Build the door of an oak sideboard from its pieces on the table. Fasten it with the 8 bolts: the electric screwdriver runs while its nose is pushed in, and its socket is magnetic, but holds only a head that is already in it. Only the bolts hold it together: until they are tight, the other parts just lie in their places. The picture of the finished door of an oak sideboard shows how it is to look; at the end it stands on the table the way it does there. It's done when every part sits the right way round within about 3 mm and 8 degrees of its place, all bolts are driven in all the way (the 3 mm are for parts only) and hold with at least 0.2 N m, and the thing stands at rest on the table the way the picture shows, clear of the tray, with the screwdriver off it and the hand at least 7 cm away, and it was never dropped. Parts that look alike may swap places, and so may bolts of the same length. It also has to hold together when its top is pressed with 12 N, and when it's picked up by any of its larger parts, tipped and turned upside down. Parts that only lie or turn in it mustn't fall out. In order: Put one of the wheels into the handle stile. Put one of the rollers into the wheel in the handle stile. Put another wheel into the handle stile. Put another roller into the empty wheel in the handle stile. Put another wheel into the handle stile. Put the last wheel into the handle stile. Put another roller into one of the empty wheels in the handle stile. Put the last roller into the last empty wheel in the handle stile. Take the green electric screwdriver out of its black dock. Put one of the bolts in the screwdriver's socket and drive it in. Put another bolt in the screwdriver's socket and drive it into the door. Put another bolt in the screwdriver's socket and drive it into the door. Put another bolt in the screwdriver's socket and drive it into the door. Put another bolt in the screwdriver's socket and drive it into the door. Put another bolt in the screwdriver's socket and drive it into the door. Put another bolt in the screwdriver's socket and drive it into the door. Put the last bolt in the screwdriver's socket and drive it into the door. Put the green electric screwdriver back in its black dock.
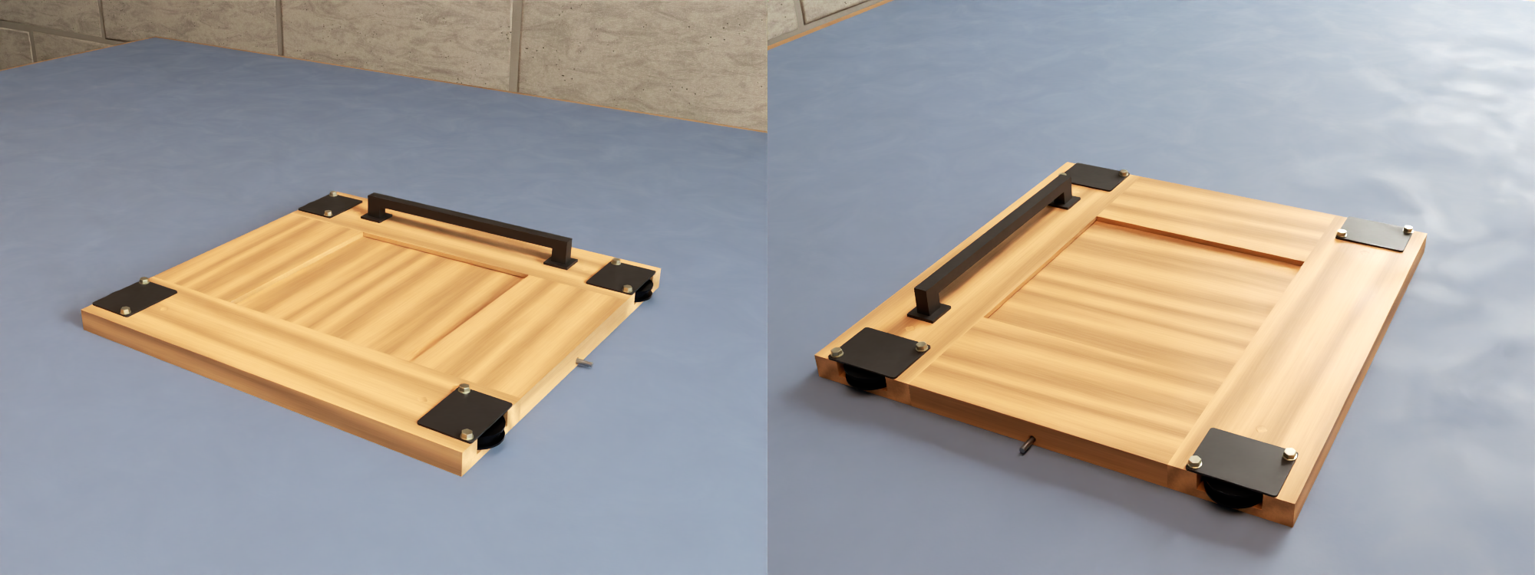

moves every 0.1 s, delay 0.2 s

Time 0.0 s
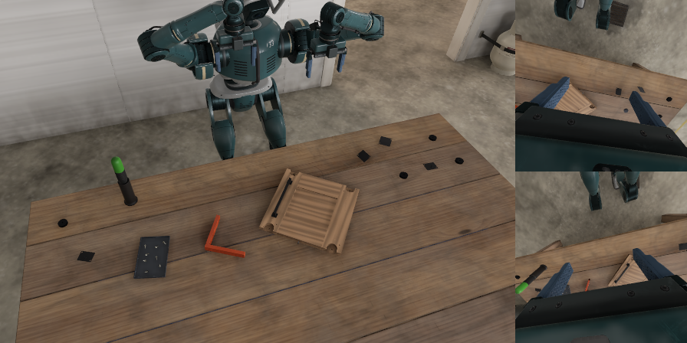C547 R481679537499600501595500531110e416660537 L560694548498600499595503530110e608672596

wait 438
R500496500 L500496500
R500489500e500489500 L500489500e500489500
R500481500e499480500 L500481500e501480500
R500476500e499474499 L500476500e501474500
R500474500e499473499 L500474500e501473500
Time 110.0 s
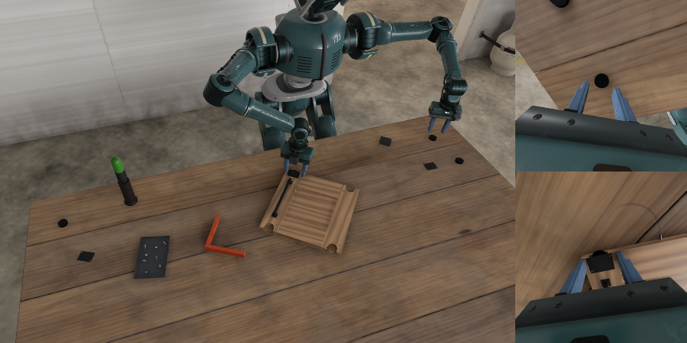C547 R535768498500600501593501464056e470680505 L686763553503600500403503522042e685688624

R498478500
R499482500
R499489499
hold
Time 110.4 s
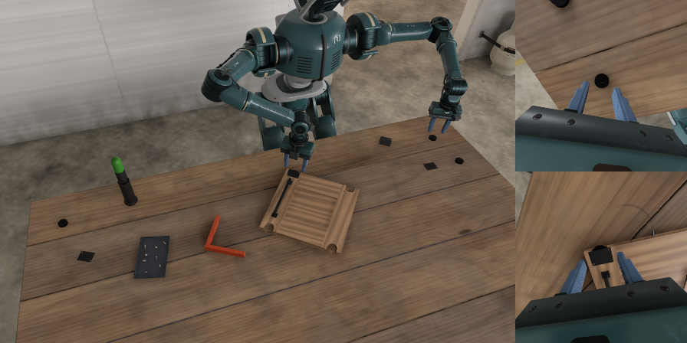C547 R535760498500600501593501464056e468676506 L686763553503600500403503522042e685688624

hold
hold
hold
hold
hold
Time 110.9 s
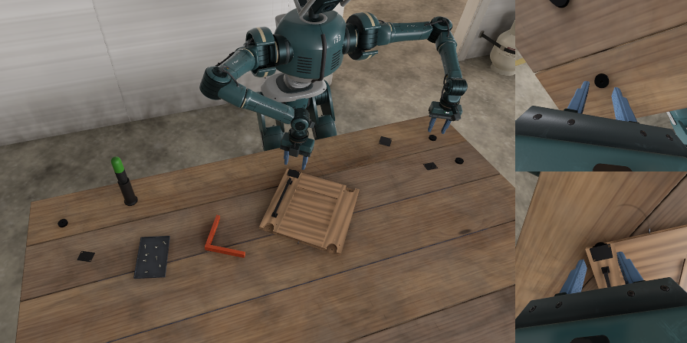C547 R534757497499600501593501464056e468675507 L686763553503600500403503522042e685688624

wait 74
L500503500
L500507500
L500512500
L499516499
L499514499
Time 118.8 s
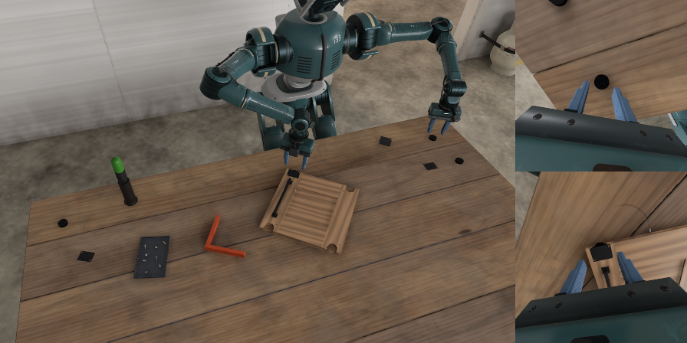C547 R534758497499600501593501464056e468675507 L686765553503600500403503522042e685688624

L499511499
L500507499
hold
L500501500
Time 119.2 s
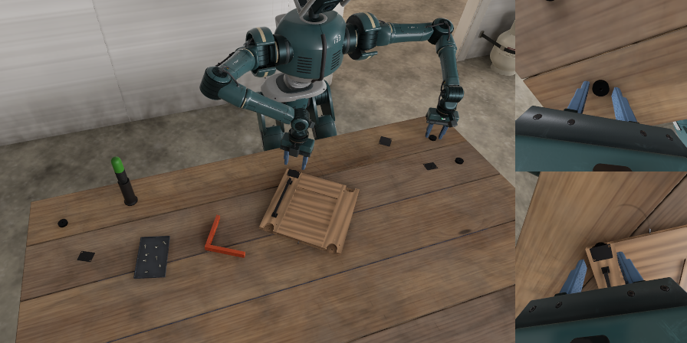C547 R534758497499600501593501464056e468675507 L686771553503600500403503522042e685689622

L500500501500500500485
hold
L500500500
hold
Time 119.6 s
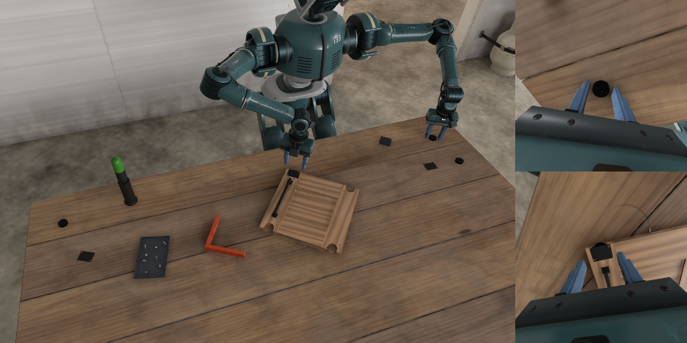C547 R534758497499600501593501464056e468675507 L686772553503600501403503522036e685689622

hold
hold
L500500500500500500496
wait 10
L500499500
L500497500
L498493499
L495488497
